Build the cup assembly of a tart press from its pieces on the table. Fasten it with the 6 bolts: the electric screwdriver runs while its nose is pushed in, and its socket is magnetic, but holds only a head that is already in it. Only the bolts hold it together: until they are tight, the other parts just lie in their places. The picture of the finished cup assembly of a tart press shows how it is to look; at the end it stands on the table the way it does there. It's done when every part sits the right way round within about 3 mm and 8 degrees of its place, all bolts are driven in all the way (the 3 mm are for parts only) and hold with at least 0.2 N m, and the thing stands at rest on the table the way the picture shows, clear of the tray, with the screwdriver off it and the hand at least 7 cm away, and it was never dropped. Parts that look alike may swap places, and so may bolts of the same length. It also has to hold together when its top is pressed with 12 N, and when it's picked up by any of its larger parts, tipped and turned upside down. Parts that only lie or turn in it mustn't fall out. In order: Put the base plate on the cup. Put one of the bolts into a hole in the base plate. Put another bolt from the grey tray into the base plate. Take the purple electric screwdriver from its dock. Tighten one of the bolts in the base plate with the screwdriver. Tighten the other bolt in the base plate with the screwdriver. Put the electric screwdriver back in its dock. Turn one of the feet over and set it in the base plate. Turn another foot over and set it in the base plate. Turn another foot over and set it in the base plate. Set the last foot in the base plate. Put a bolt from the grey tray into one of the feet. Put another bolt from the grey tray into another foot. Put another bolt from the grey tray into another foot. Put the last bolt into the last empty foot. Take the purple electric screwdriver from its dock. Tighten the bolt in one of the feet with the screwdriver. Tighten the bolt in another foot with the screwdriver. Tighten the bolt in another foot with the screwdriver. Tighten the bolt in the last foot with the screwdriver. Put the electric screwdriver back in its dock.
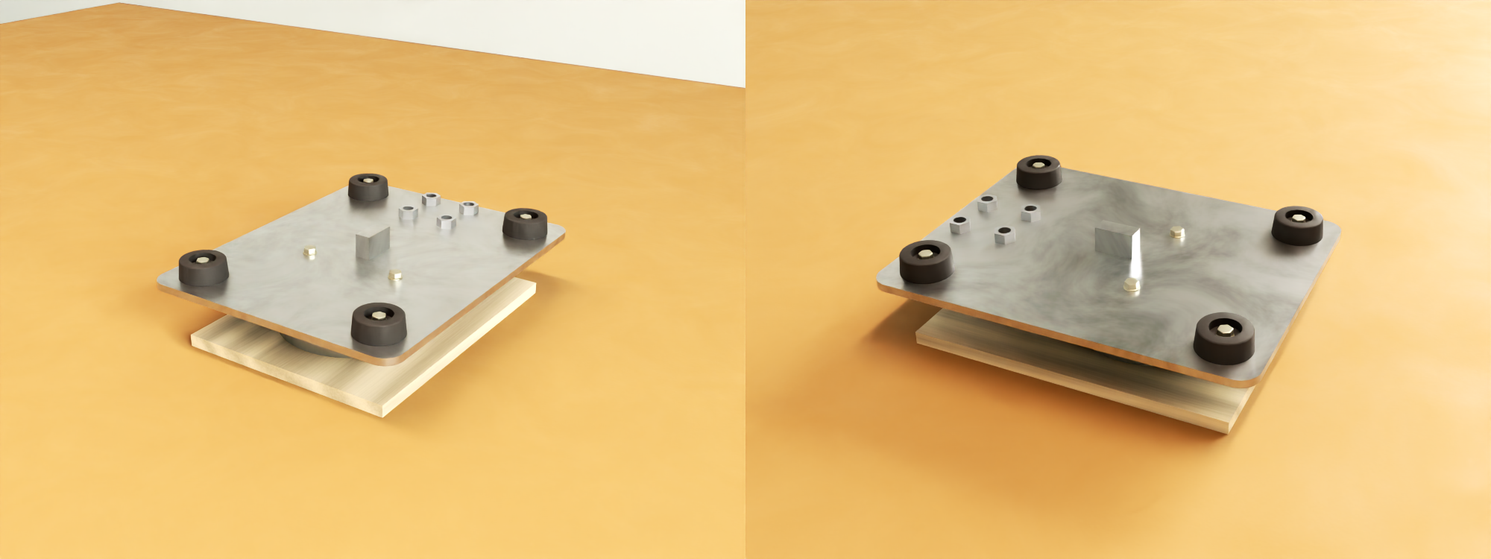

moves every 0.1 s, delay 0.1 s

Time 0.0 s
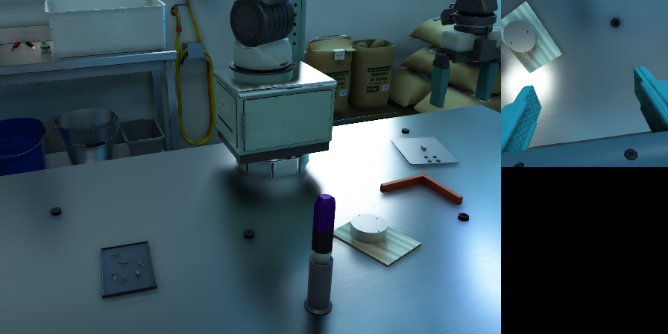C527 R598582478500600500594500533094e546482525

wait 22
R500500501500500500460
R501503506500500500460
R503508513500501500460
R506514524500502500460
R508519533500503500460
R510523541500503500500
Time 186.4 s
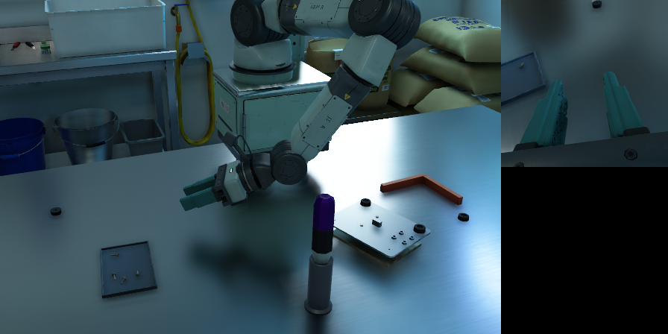C527 R458637484408538510511500599038e552544480

R446500507500515499500
R447500508499516499500
R446500509499516499500
R447501509500516499500
R446502509500516499500
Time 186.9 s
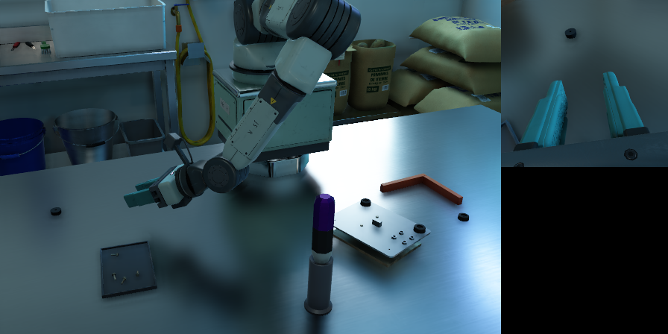C527 R430637488415540534538500593038e520544470

R447502509499516499500
R448504509499515499500
R449507509499515500500
R451511509500515500500
R457513508500514499500
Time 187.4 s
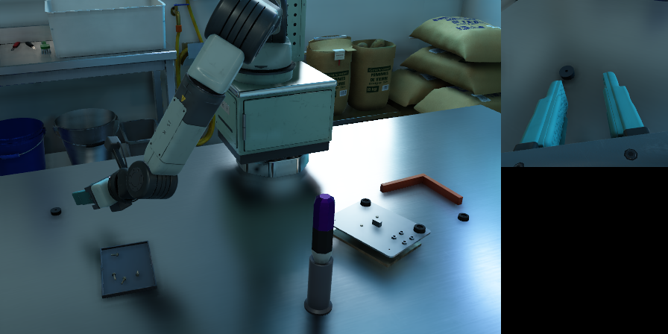C527 R403639493429541557562500578038e486547471

R469513505499511499500
R479511503499507500500
R490508501500503500500
R496503500500501500500
hold
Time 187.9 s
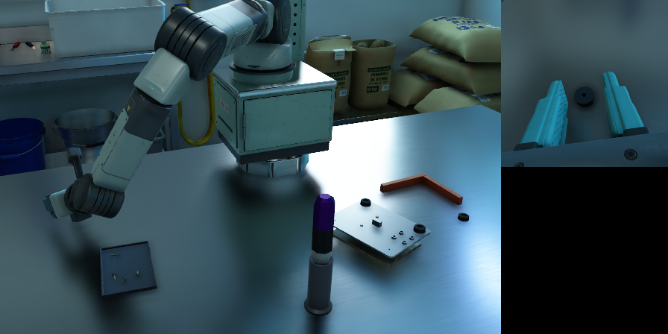C527 R391644496438542566573500568038e473554475

hold
hold
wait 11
R499501501
R495505504
R491509507
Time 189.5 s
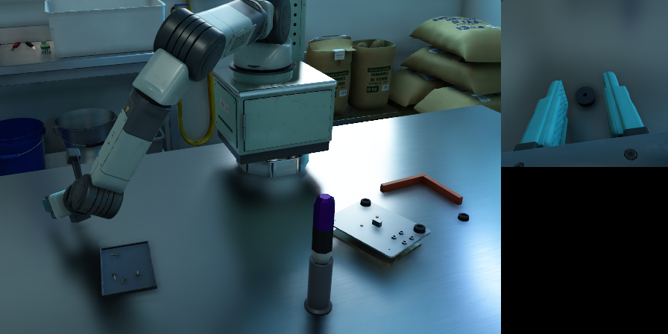C527 R391645496438542566573500568038e472555475

R492512506
R496512503
hold
R500502500
hold
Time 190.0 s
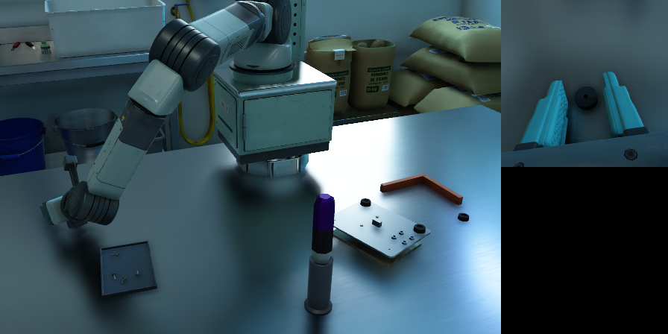C527 R389649498438542566573500568038e470559476

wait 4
R500501500
hold
R500502500
R500501500500500500462
hold
hold
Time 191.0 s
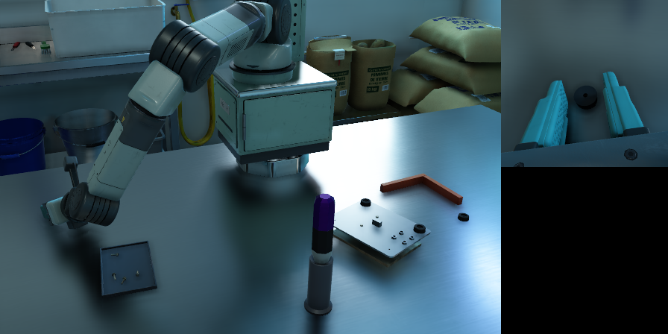C527 R389650498438542566573500568026e470559476

hold
hold
hold
R500502501
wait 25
R500501501
R500498501
R500495501
R501490500498500499500
